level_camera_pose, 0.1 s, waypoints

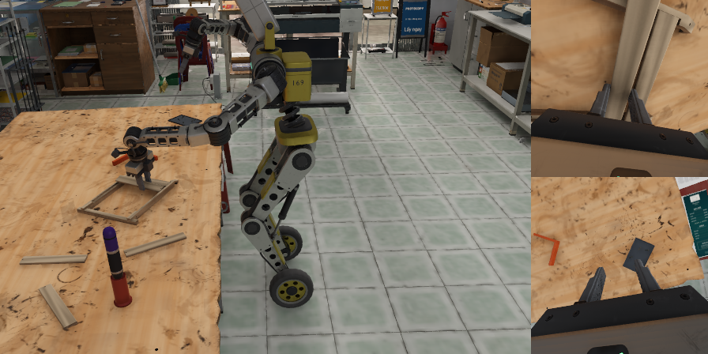R -396 616 2235, -43 90 1, 2 0 100, 52. L -465 868 1593, 1 98 21, 38 -19 90, 33. Base. Camera 1664, -1 47 88, 100 2 0
R401654809457590501502500600052 L384717648501598521538481590033 B500500500

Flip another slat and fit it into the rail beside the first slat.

R401654809458591501502500600052 L384718648503598519537481591000
